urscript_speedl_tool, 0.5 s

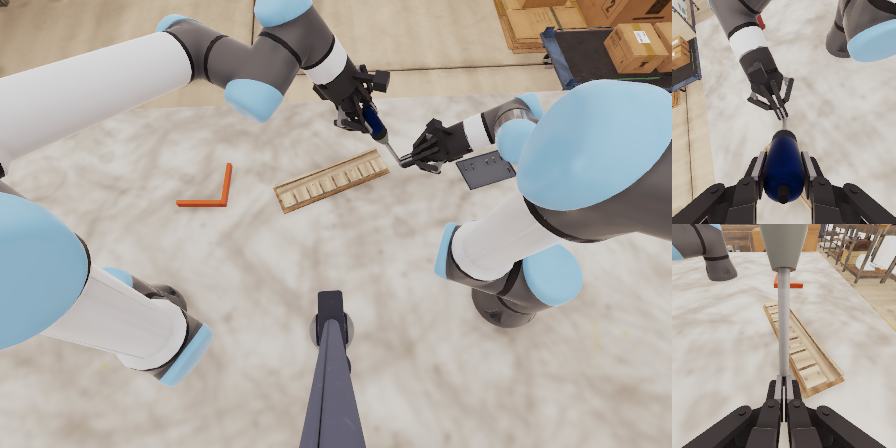R 184 727 503, -81 58 -5, -6 0 100, 2. L 63 561 497, 51 86 2, -30 20 -93, 36. Camera 841, 0 91 41, 100 0 0

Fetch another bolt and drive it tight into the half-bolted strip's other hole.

speedl(in_tool([0.000, 0.000, -0.011, 0.00, 0.00, 0.00]), a=5) # right
rq_move(205) # right
speedl(in_tool([0.000, 0.000, 0.000, 0.00, 0.00, 0.00]), a=5) # left
rq_move(176) # left
